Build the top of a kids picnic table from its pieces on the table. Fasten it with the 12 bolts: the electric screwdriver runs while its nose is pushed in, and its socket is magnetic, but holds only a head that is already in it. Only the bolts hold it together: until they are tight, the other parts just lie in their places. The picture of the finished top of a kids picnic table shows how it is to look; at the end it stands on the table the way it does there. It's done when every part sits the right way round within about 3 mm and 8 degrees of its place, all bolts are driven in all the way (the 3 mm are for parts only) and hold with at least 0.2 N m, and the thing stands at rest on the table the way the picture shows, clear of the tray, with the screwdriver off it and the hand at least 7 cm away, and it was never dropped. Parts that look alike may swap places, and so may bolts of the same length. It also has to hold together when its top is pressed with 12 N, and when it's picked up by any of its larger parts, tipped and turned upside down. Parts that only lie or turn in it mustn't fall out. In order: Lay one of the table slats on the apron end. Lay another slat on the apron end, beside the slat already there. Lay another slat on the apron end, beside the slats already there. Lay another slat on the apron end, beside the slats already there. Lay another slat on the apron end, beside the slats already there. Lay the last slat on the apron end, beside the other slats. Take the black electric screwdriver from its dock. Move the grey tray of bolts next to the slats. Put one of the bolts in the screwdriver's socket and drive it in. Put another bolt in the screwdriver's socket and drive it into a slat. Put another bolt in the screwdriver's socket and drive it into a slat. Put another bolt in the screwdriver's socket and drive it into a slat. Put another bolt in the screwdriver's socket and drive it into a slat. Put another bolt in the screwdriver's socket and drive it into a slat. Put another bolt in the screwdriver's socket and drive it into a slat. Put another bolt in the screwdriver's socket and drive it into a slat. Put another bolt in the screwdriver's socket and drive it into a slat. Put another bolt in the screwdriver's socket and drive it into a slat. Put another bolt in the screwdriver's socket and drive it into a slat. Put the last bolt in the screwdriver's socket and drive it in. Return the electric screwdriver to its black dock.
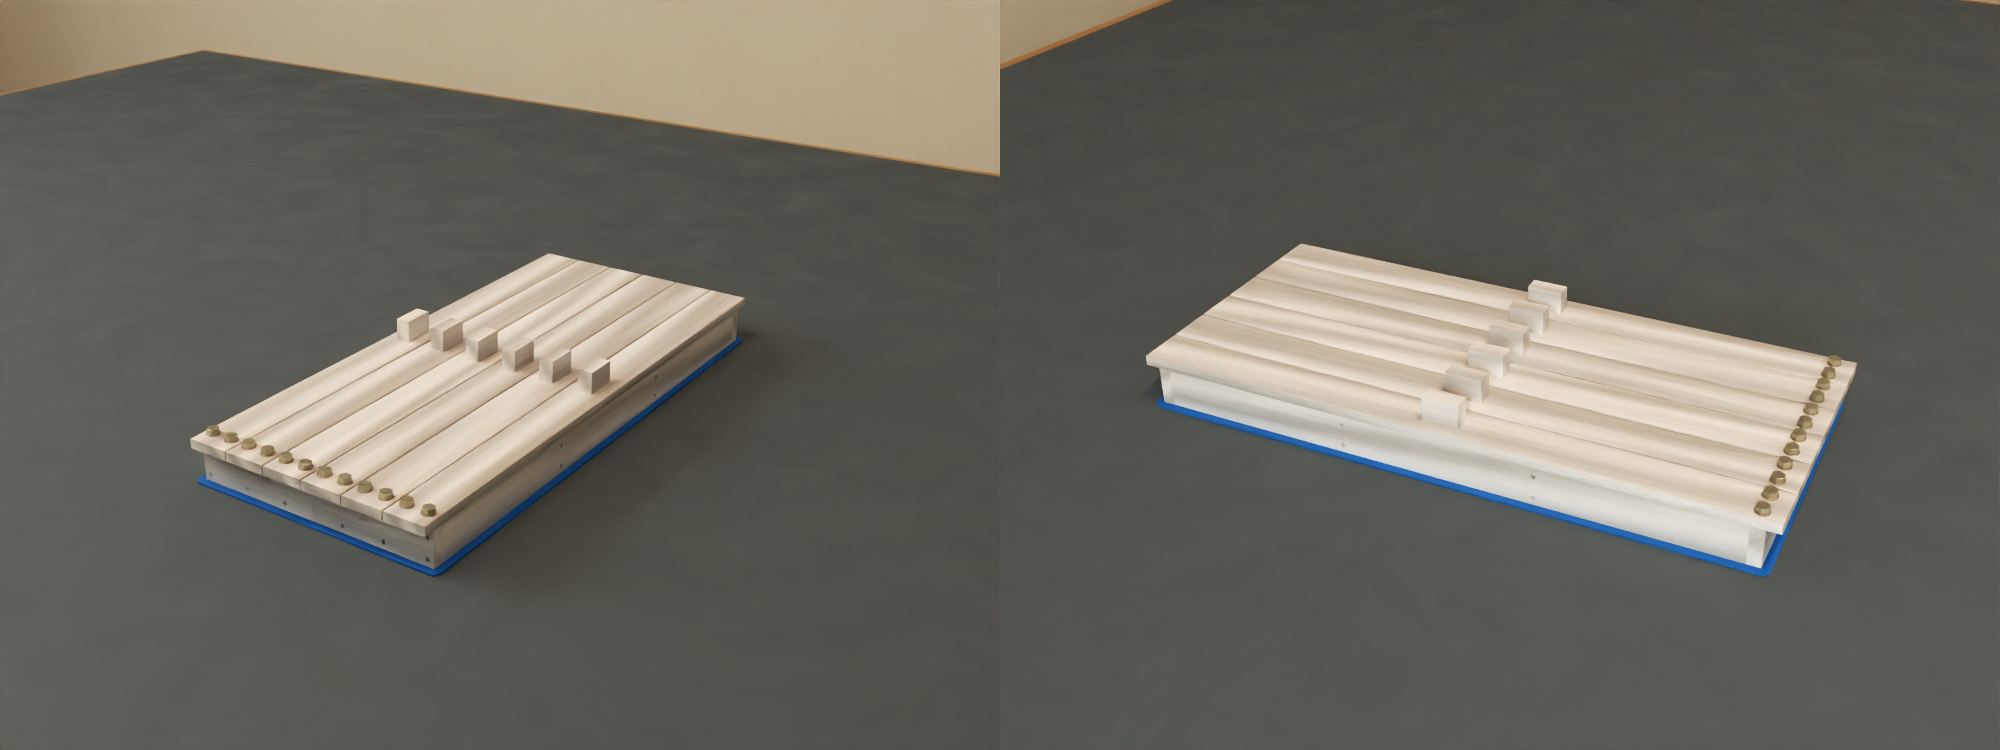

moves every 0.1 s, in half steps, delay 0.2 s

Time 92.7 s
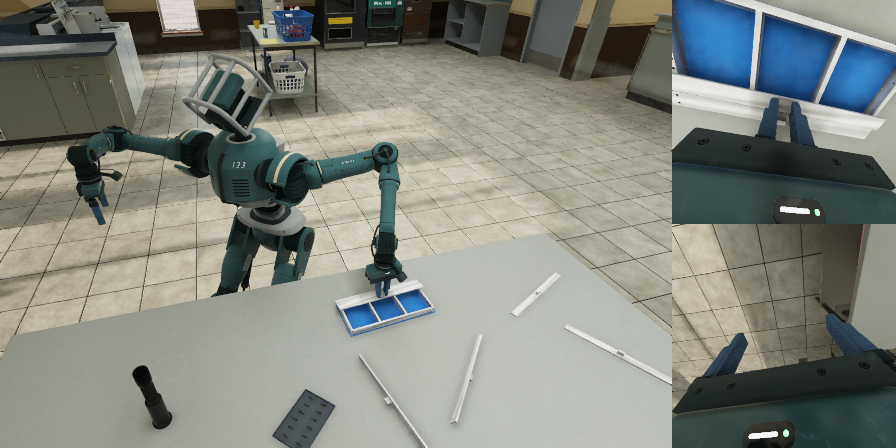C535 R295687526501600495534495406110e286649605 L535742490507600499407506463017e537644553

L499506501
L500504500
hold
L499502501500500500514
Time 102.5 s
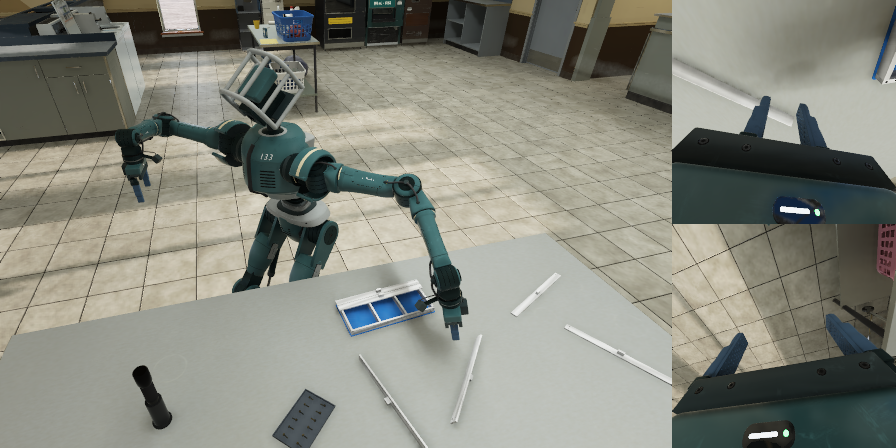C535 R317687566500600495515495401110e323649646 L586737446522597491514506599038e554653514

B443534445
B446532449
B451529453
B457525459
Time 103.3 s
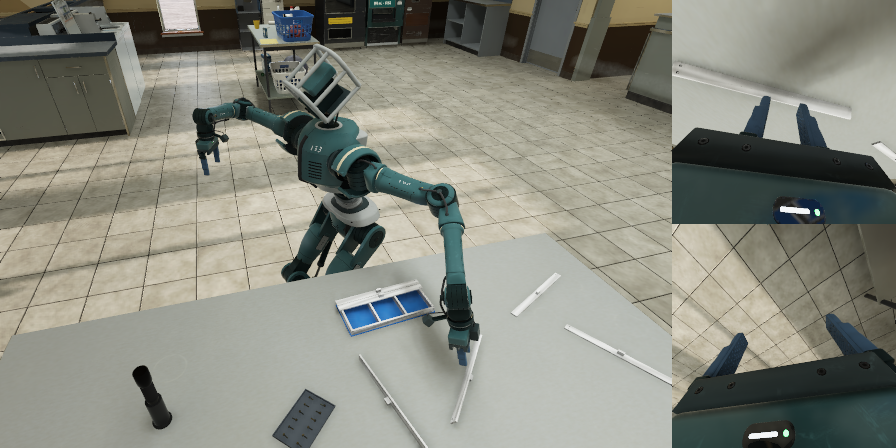C535 R365687617498600495486495401110e393649692 L587737424518597485542506591038e576653499

hold
hold
hold
hold
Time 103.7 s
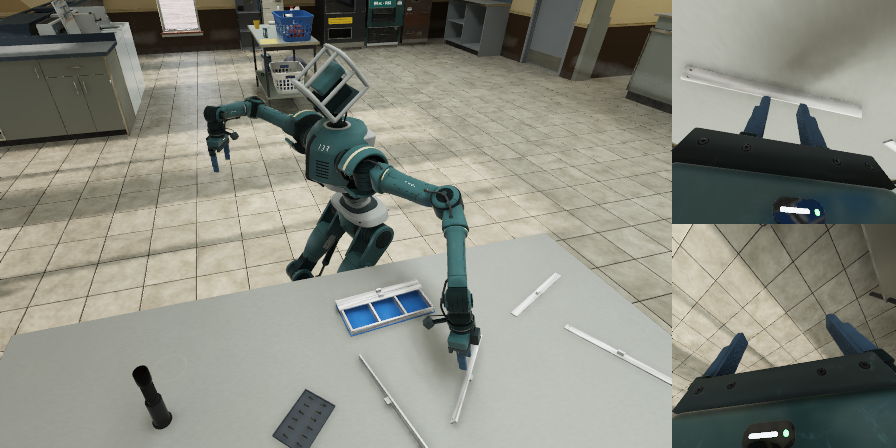C535 R371687622498600495482495402110e402649696 L587737422518597484545506589038e578653496

hold
hold
hold
hold
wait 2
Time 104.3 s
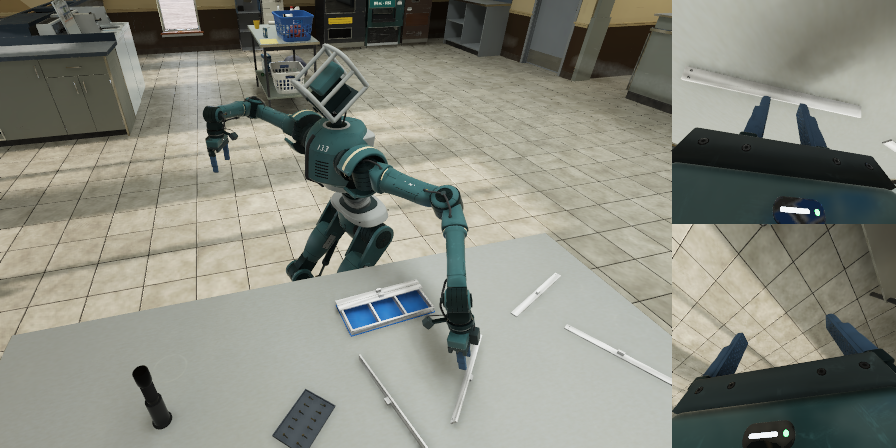C535 R371687622498600495482495402110e402649696 L587737422518597484545506589038e578653497

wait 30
L501502499
L508504494
L517510488
L528518479
L535526475
L533530476
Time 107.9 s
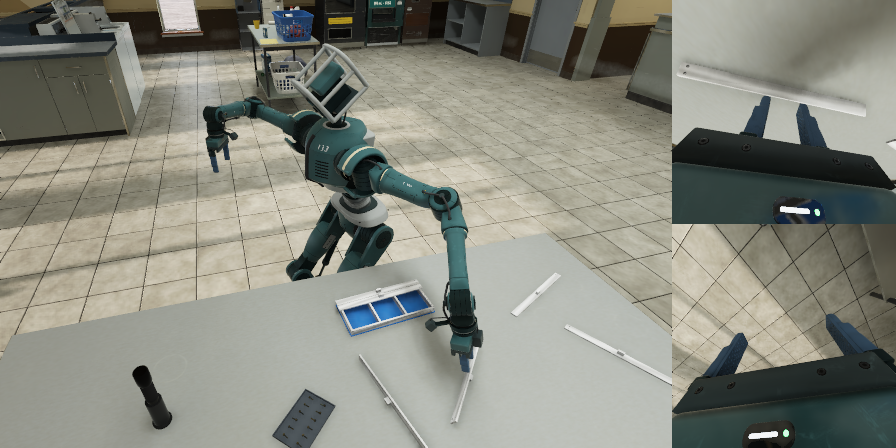C535 R371687622498600495482495402110e402649696 L589739420518597484545506589038e577654495

L524528484
L508524494
L494522503
L483514509
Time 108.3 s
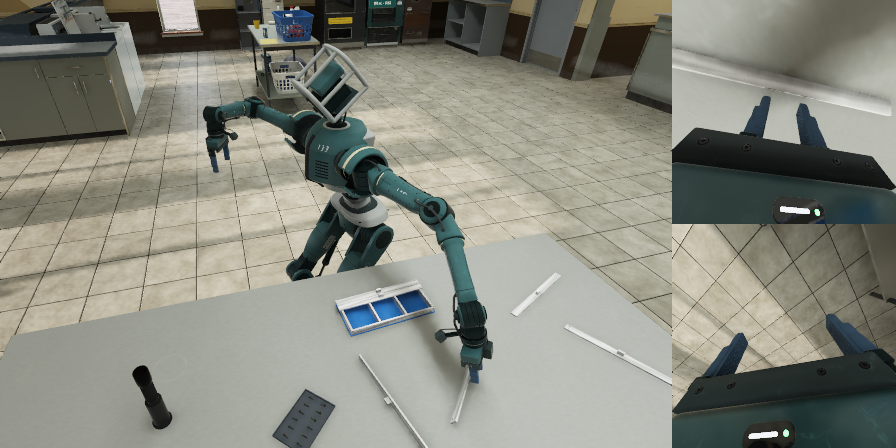C535 R371687622498600495482495402110e402649696 L595745416518597484545506589038e570659489

L478506512
L476502513
L475500512
L475500512
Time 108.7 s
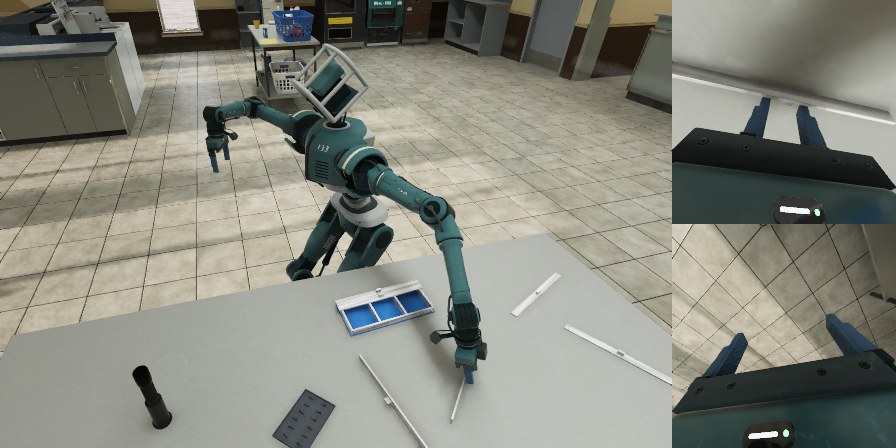C535 R371687622498600495482495402110e402649696 L592747418518597484545506589038e570658489

L478500512
L485500507
L490500505
hold
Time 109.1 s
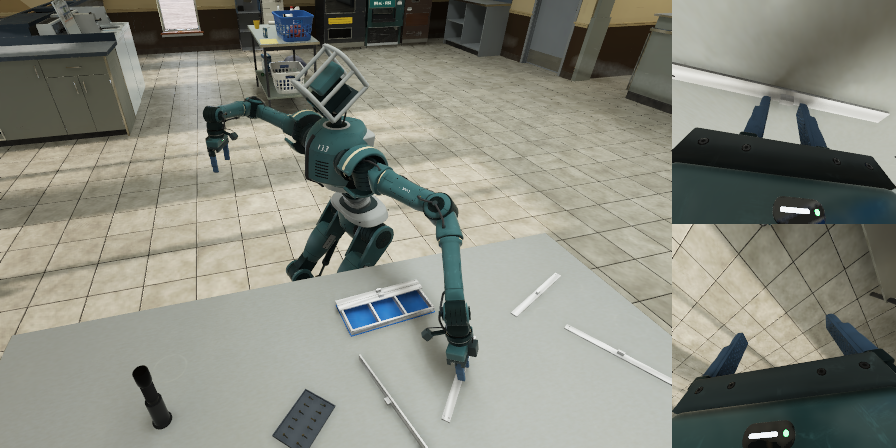C535 R371687622498600495482495402110e402649696 L587747420518597484545506589038e573656492

hold
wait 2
L500500500500502500500
hold
hold
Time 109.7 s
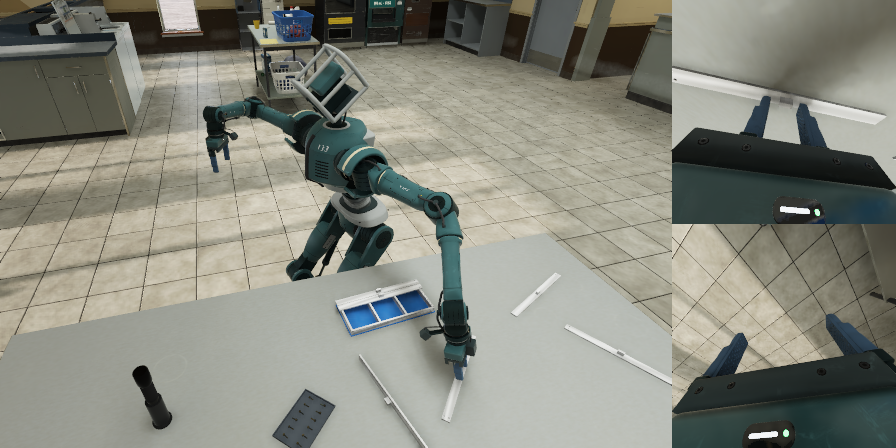C535 R371687622498600495482495402110e402649696 L586747421518597484545506589038e573656492

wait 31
L500500500500500500496
L500504500
L500506503
L499506501
L500504500
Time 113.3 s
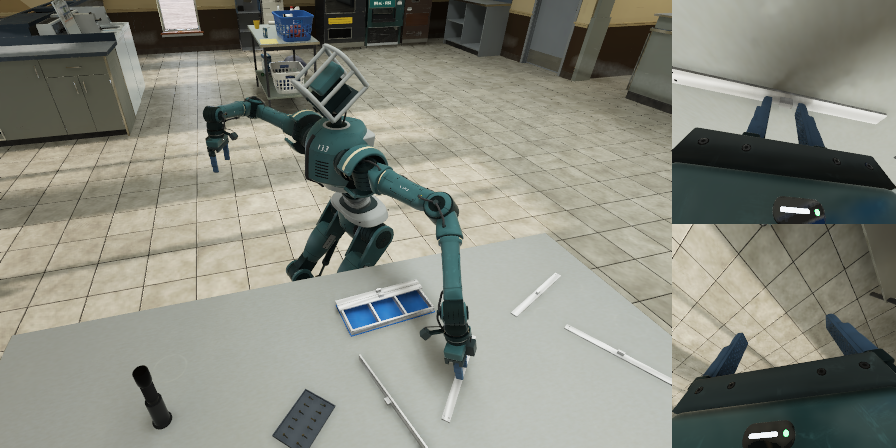C535 R371687622498600495482495402110e402649696 L586747421518597484545506589034e573656492

hold
hold
L500500500500500500466
hold
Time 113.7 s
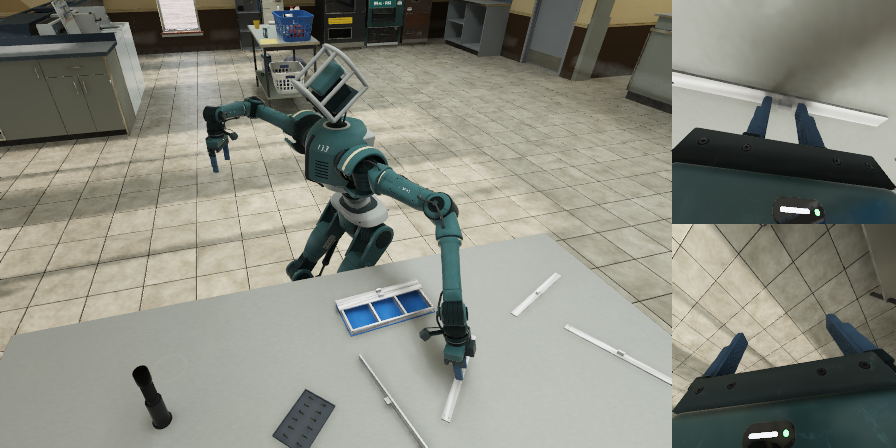C535 R371687622498600495482495402110e402649696 L586748421518597484545506589034e573656492

hold
hold
hold
hold
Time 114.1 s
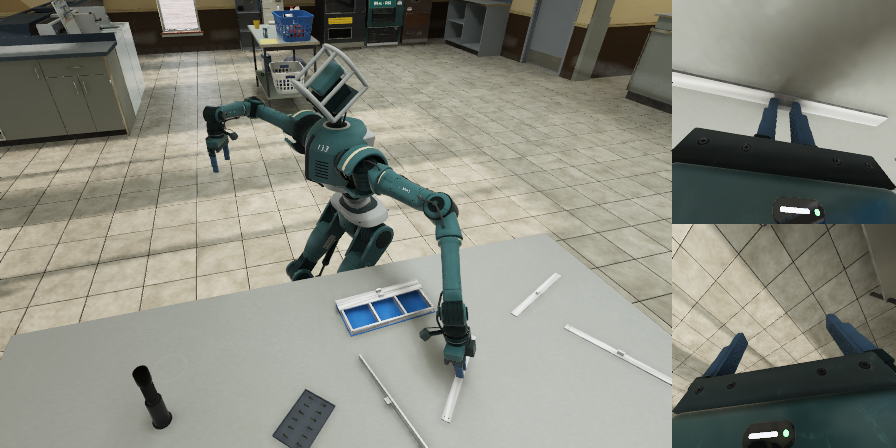C535 R371687622498600495482495402110e402649696 L586748421518597484545506589018e573656492

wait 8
L500498500
L500494500
L500484500
L500472500
L497462503
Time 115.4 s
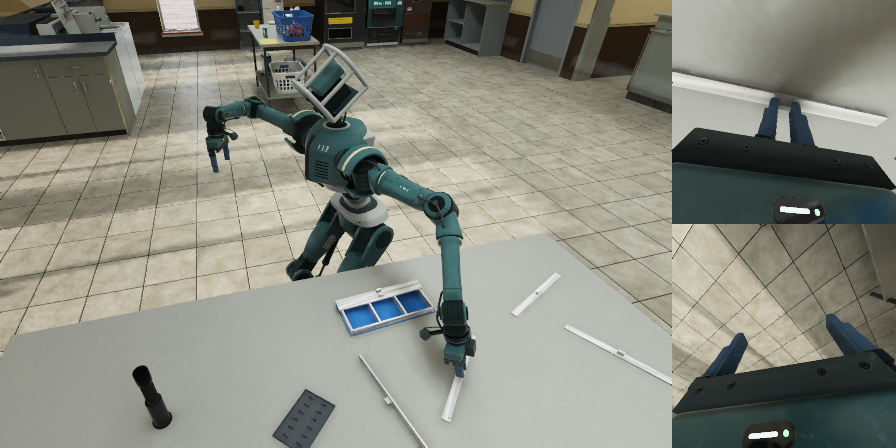C535 R371687622498600495482495402110e402649696 L586747421518597484545506589017e573656492

L496458507500496500500e522492521
L492458514500486500500
L482466527500470500500
L473478543501454501500
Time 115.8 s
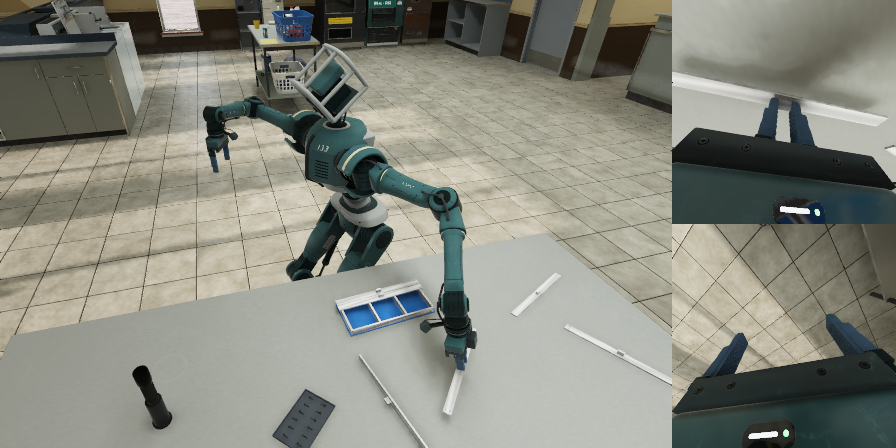C535 R371687622498600495482495402110e402649696 L585739422518597484543507590017e577654495

L461490559501440501500
L455496568500430500500
L452498573500426500500e513492515
L450500573501424501500
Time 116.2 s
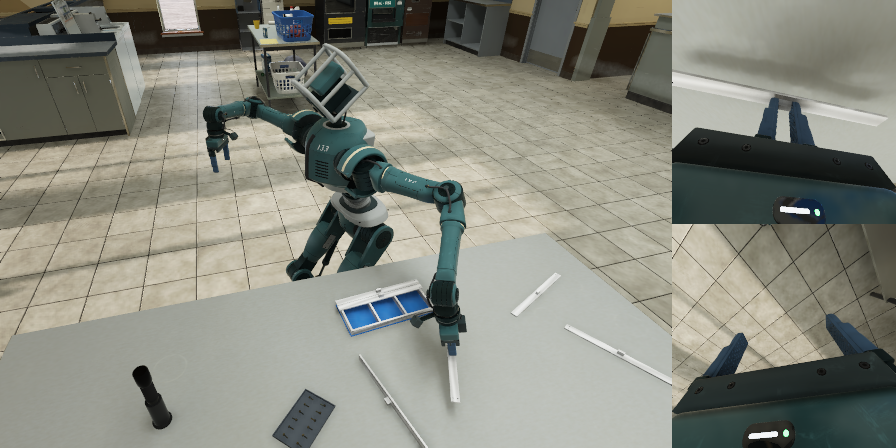C535 R371687622498600495482495402110e402649696 L578735432522597492509507599017e580651499

L450502573501424501500
L448502572501424501500
L447500574500424500500e512496517
L445498572500424500500
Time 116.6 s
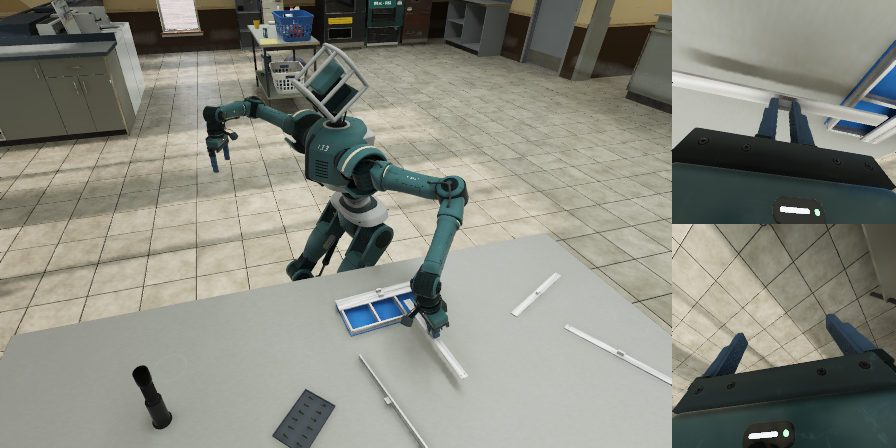C535 R371687622498600495482495402110e402649696 L568735447523597504456507589017e582648502

L445498569501424501500
L445500569501424501500e513496521
L447500571500424500500
L445498569500424500500
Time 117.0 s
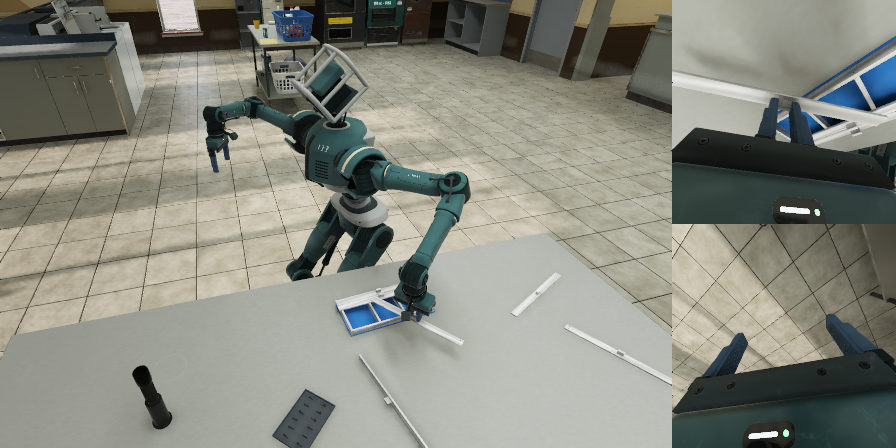C535 R371687622498600495482495402110e402649696 L556735462517597516415507553017e585647506

L447496568501424501500e516492526
L448498564501428501500
L452500556501434501500
L463500548500446500500e511496524
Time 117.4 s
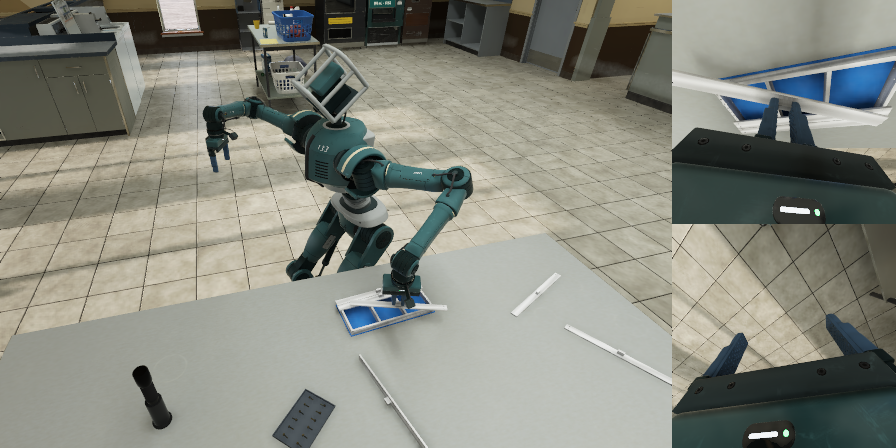C535 R371687622498600495482495402110e402649695 L545735476507597522400507500017e588645511

L474498533500462500500
L485498519501478501500
hold
L499500501
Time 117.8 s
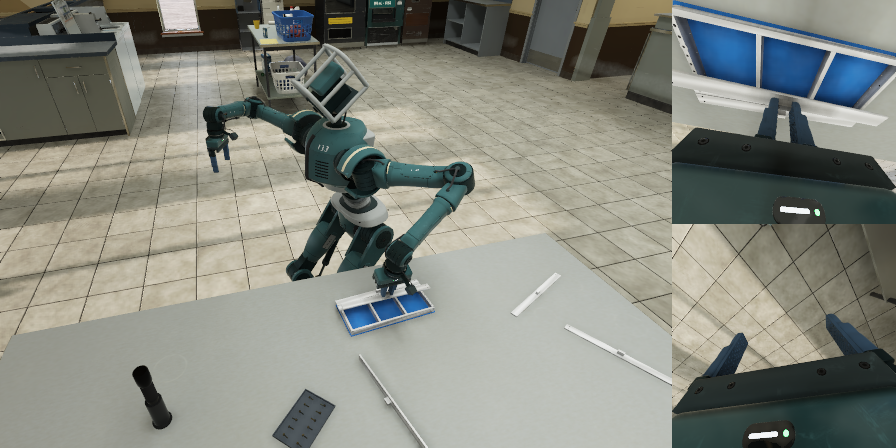C535 R371687622498600495482495402110e402649696 L537734485498597523406507466017e590644516

hold
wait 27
L500504500
L500512503499500499500
L499520504
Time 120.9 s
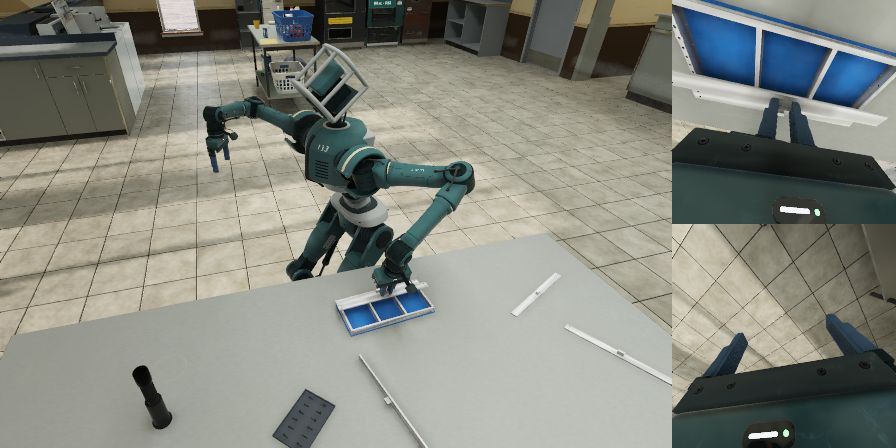C535 R371687622498600495482495402110e402649696 L537734485498597524407506465017e591644516

L499528504
L500528503
L499520501
L500510500
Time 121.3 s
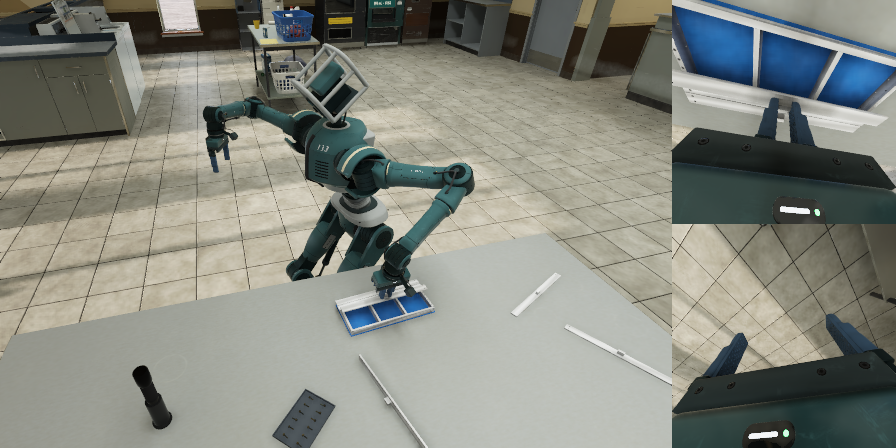C535 R371687622498600495482495402110e402649696 L537739486498597523407507465017e590644515

hold
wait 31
L500502500
L500506500
L499508501500498500500
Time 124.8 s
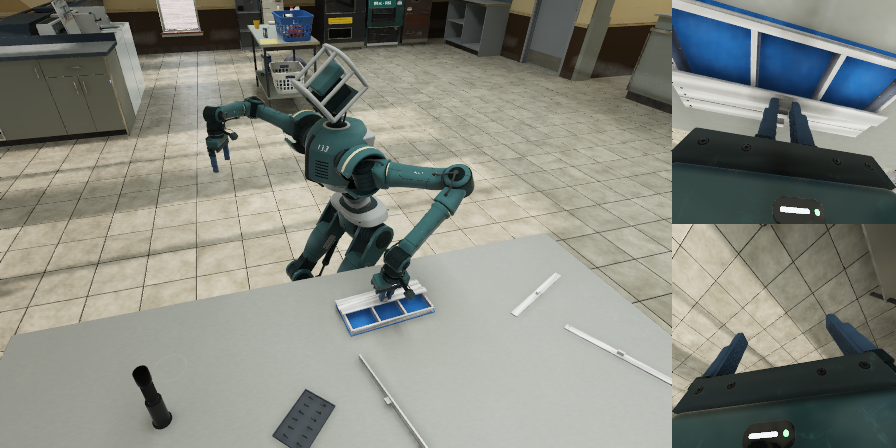C535 R371687622498600495482495402110e402649696 L537741486498597523407507465017e589645513

L499508504
L499506504
L499506504
hold
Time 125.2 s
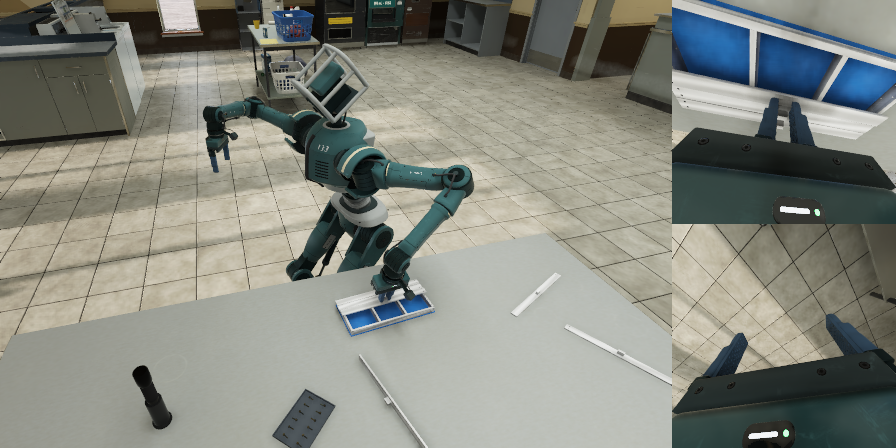C535 R371687622498600495482495402110e402649696 L537743486498597523407507464017e589645513

hold
L499502501501500501514
L499502501501500501510
L500502500
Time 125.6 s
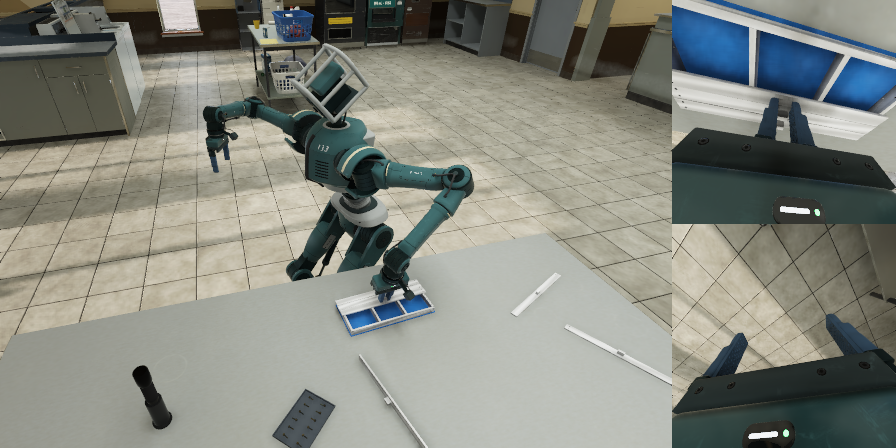C535 R371687622498600495482495402110e402649696 L537743487498597523407507464017e589645512

hold
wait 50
L500498500
L500494500
L500486500e506502511
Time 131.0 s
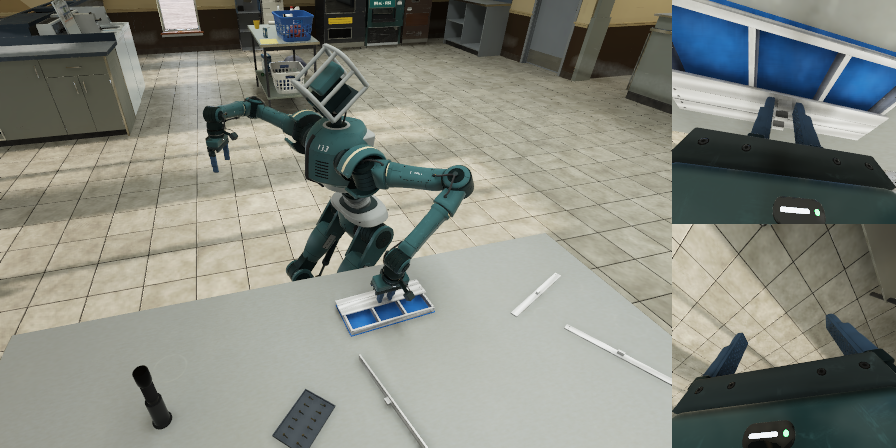C535 R371687622498600495482495402110e402649696 L536743487497597523407506464027e589645512

L500478500
L498472496499498499500
L500468489499494499500
L499474472497482500511
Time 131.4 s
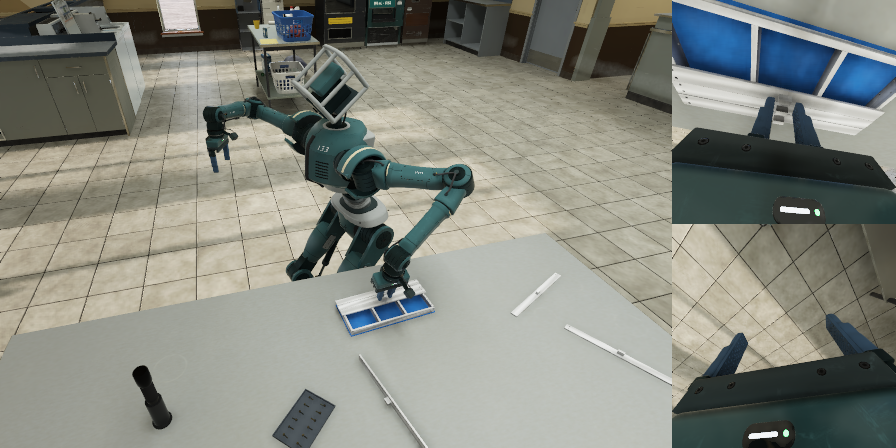C535 R371687622498600495482495402110e402650695 L536740487497597523407506464027e590645514

L500482448496470502500
L498492424494458503500e497514486
L496500408494446503500
L496504397493440504500
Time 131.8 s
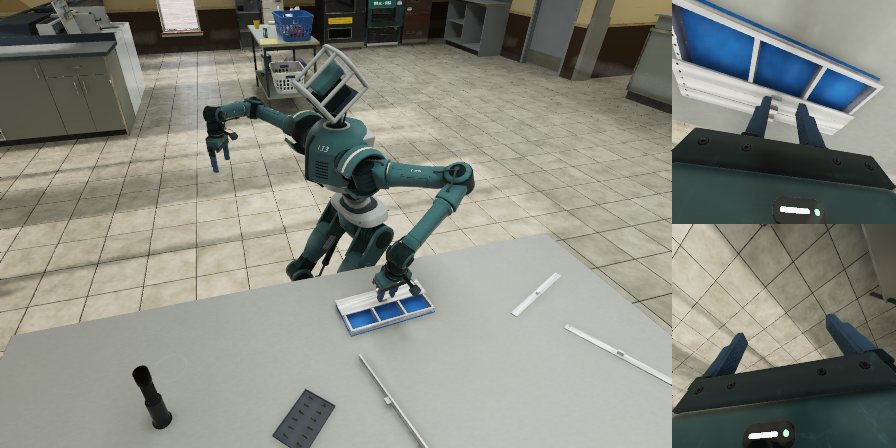C535 R371687622498600495482495402110e402650695 L536735479494598520414505449038e590644515

L497506395493440504500e484520468
L497502395494440506500
L497502395497440509500
L497502395497440511500
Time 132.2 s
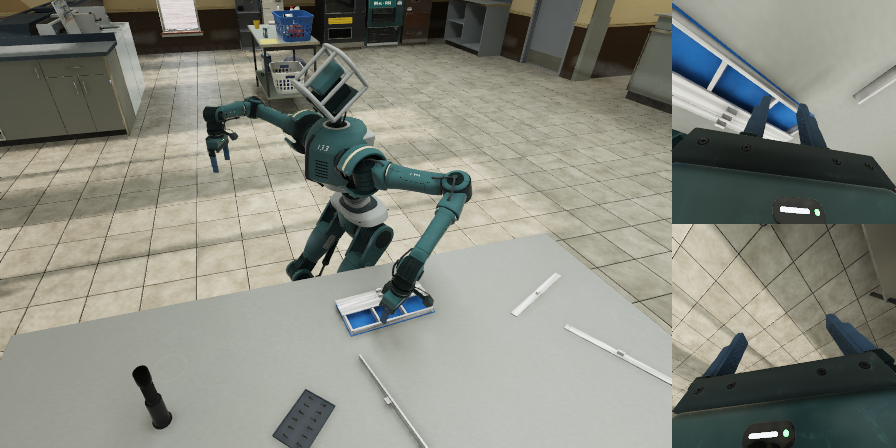C535 R371687622498600495482495402110e402649696 L536736457484598511443500418038e587648509

L499504397499440513500e474524464
L499504397500440514500
L497502395502440516500
L497502395502442518500
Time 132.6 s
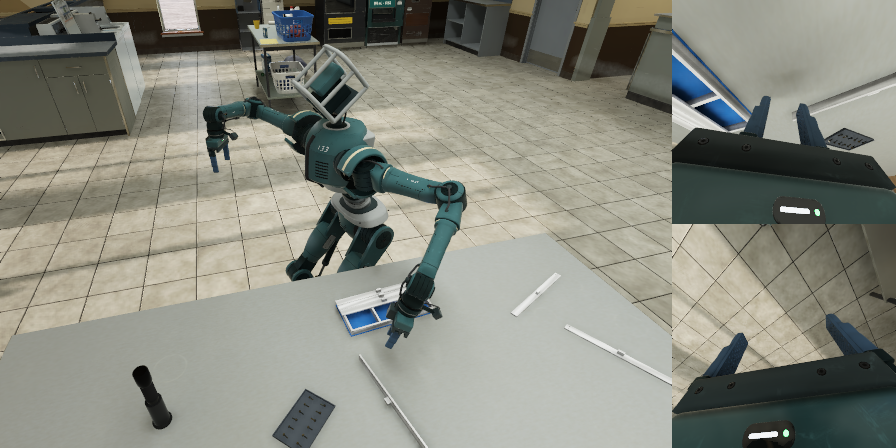C535 R371687622498600495482495402110e402650696 L536736435473596501484497401038e582652501

L499502397503442520500
L499502402503446520500
L499502414505454518500
L500502434503464514500
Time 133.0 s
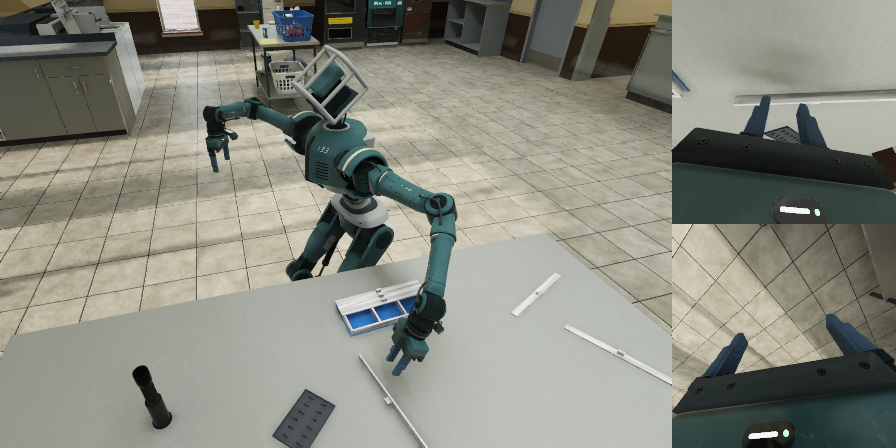C535 R371687622498600495482495402110e402650695 L535736413462592490527501404038e573657492

L500500456502476510500
L502502477500486506500
L501500490
hold
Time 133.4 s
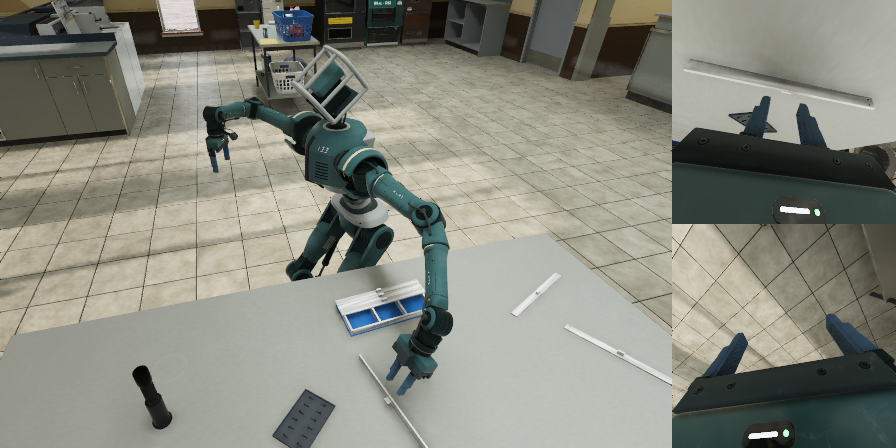C535 R371687622498600495482495402110e402650695 L535737401456588482548507413038e563660484

hold
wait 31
L499502499
L493506496
L484512493
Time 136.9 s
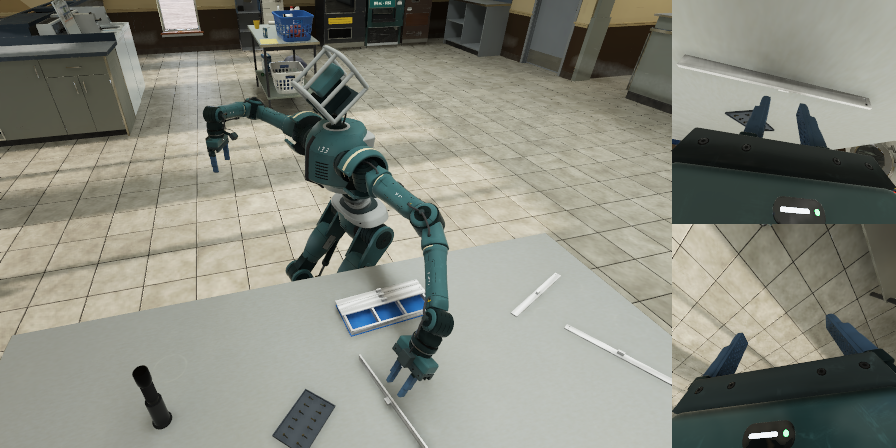C535 R371687622498600495482495402110e402650695 L535737400456588482549507413038e562661484

L474520489
L470526485
L474532487
L486532492
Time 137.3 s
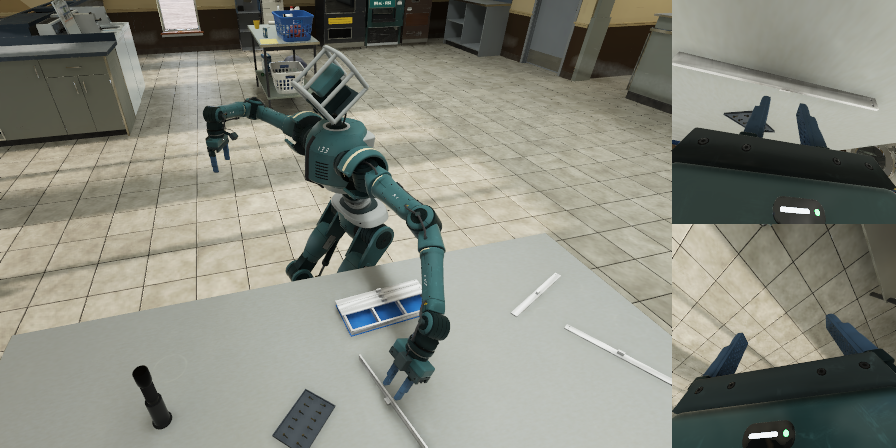C535 R371687622498600495482495402110e402650695 L532739399456588482549507413038e559662482

L499526499
L511520505
L519510509
L523504514
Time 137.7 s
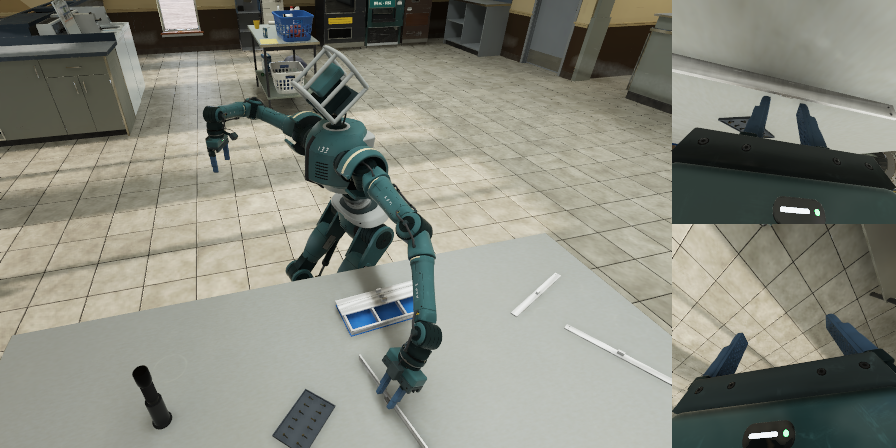C535 R371687622498600495482495402110e402650695 L529745397456588482549507413038e552665479

L523500514
L520500514
L514500508
L510500504
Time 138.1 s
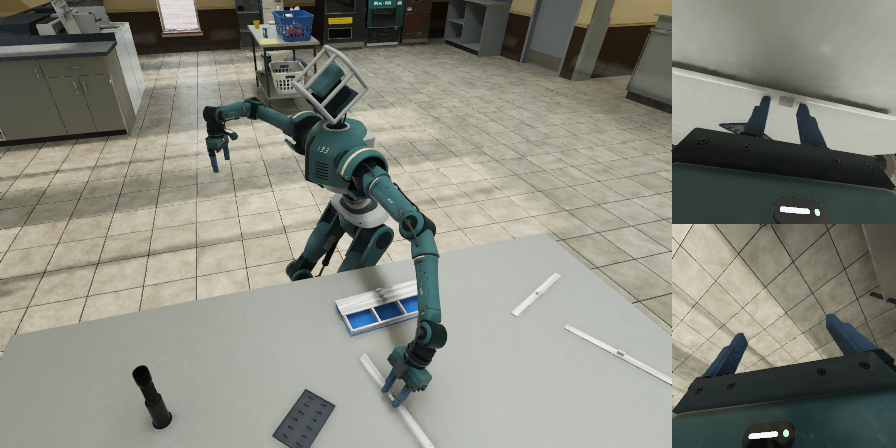C535 R371687622498600495482495402110e402650695 L533747399456588482549507413038e555665480

hold
hold
hold
hold
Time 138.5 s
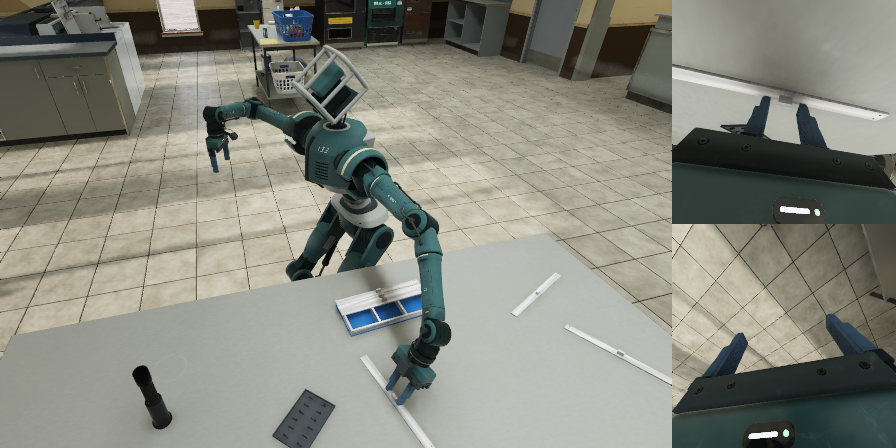C535 R371687622498600495482495402110e402650695 L536747400456588482549506413038e557664481

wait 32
L500500500500500500496
L500502500
L499506501
L499508501
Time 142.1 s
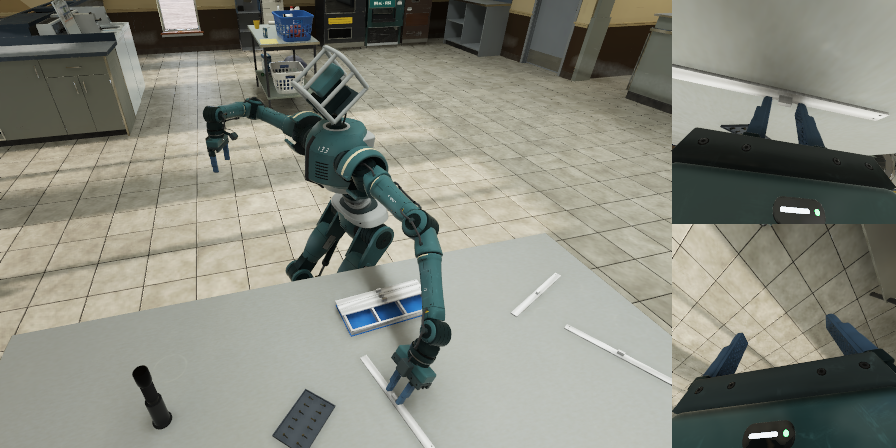C535 R371687622498600495482495402110e402650695 L536747400456588482549507413034e557664481

L500508500
hold
hold
L499500501500500500466
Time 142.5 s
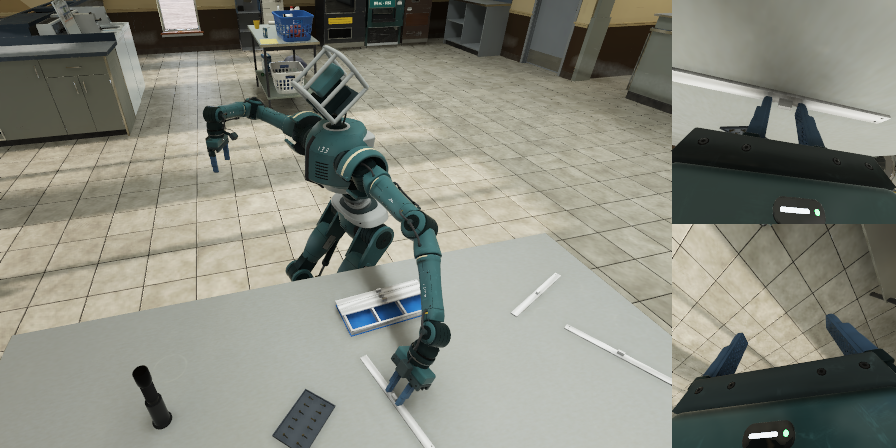C535 R371687622498600495482495402110e402650695 L536748400456588482549506413034e556664481

hold
hold
hold
hold
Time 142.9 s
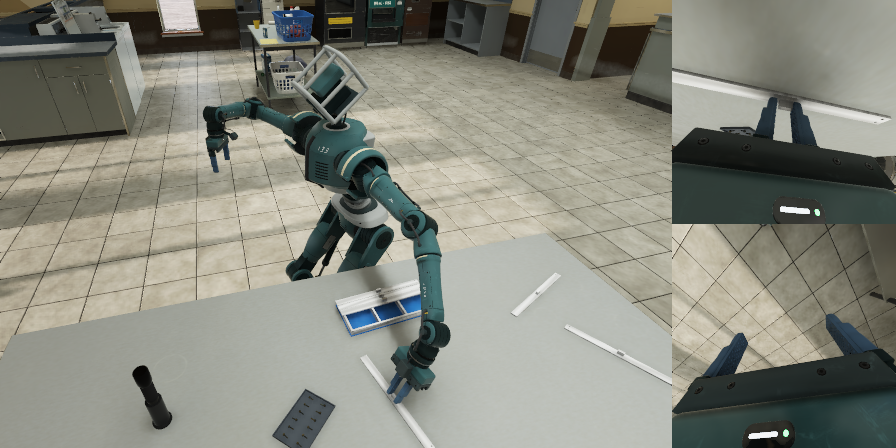C535 R371687622498600495482495402110e402650695 L535748401456588482549506413018e556664481

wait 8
L500498500
L500492500
L500484500
L500472500
L497462500500502500500
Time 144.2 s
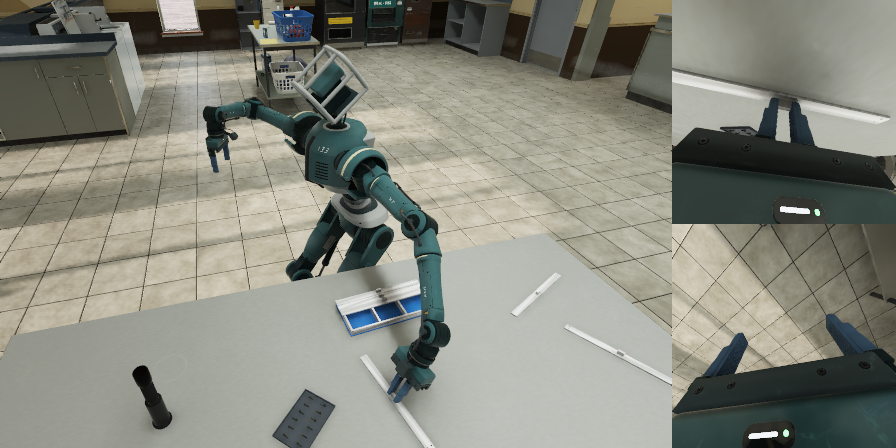C535 R371687622498600495482495402110e402650695 L535748401456588482549506413017e557664481

L494456503500506500500
L488458510500514500500
L476466519501528499500
L461476527501544499500
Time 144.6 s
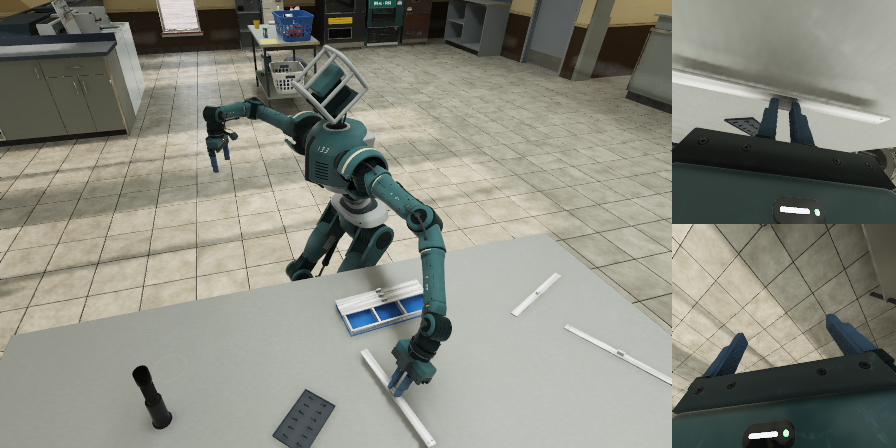C535 R371687622498600495482495402110e402650695 L535740401456588482548506412017e561661483

L449488537500558500500
L442496544500568500500
L439500547501574501500
L442500547501576501500
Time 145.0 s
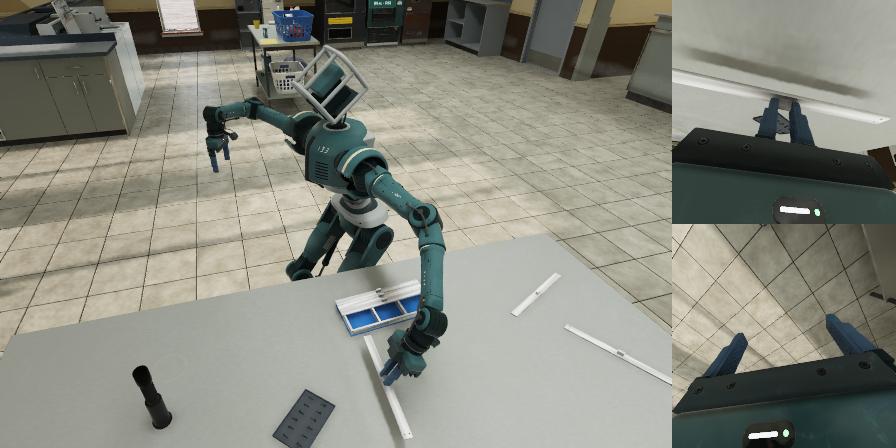C535 R371687622498600495482495402110e402650695 L528735406454589496520506402017e560661483

L442500547500574500500
L442500547500574500500
L443500545500574500500
L445500544500574500500e437504482
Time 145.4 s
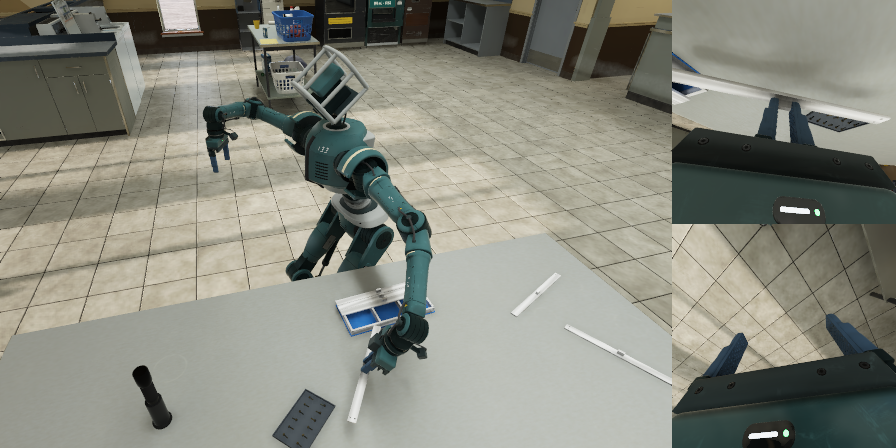C535 R371687622498600495482495402110e402650695 L515735416458588521466507406017e551664478

L446500542500574500500
L447500541500574500500
L449502540500574500500
L452500539500574500500
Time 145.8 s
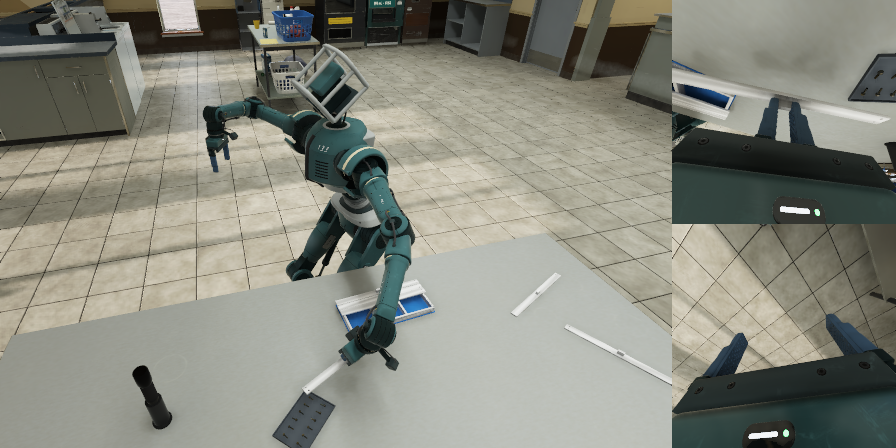C535 R371687622498600495482495402110e402649695 L503735426475588540422506437017e538665475

L450498538500574500500
L450498538500574500500
L447498538500574500500
L449498537500574500500e450488500
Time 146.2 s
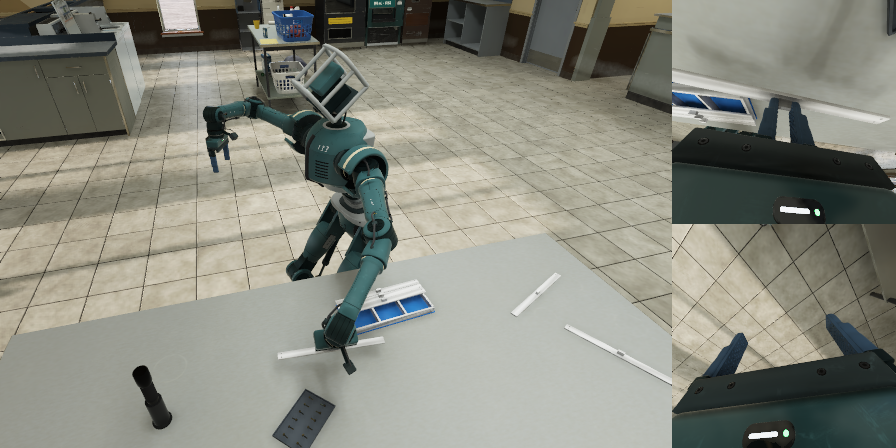C535 R371687622498600495482495402110e402649696 L492735434500588547401506487017e526666473

L447498535500574500500
L449500534500574500500
L448500531500574500500
L447498530500574500500
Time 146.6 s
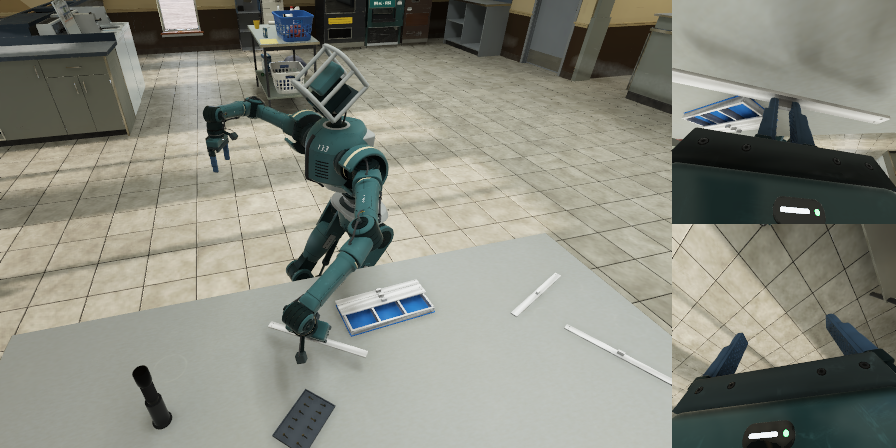C535 R371687622498600495482495402110e402649696 L481734442524588540409506541017e516664473

L446500528500574500500
L446500528500574500500
L443500528500574500500
L443500528500572500500e459484511
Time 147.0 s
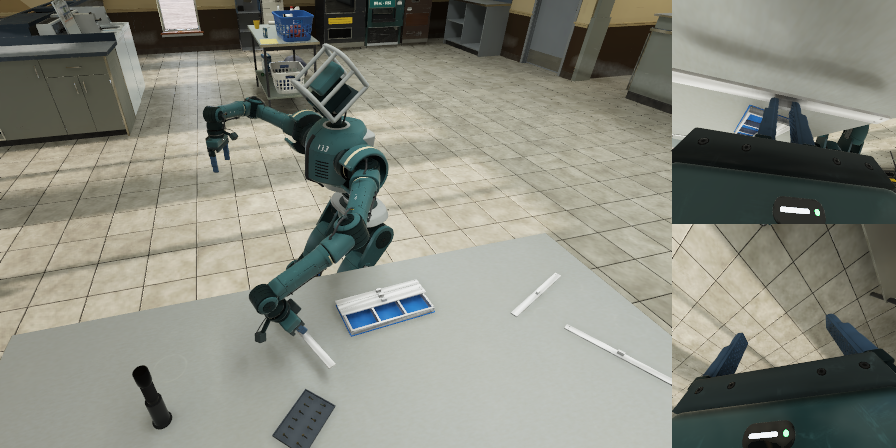C535 R371687622498600495482495402110e402649696 L470734449542588521444507583017e506663474

L443500528500572500500
L440498526499574501500
L438500527500574500500
L437500529500574500500
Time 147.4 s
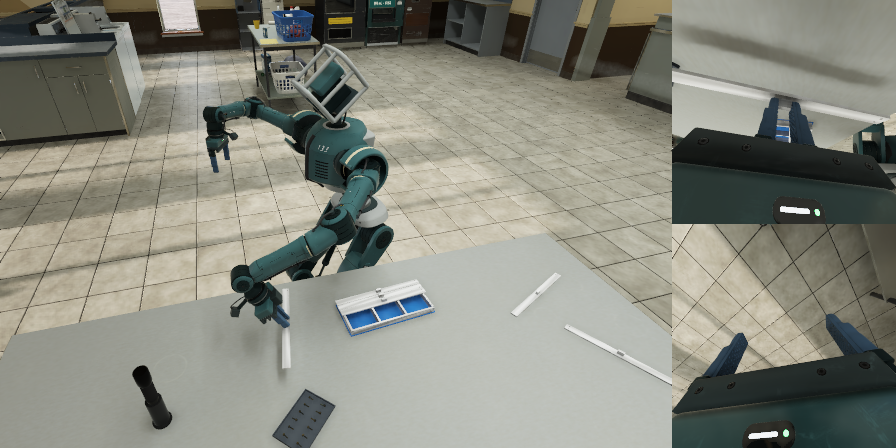C535 R371687622498600495482495402110e402649696 L458734455547588497495507600017e498660477

L434500529500574500500
L434498529501574501500
L434500529501574501500
L434500531500574500500
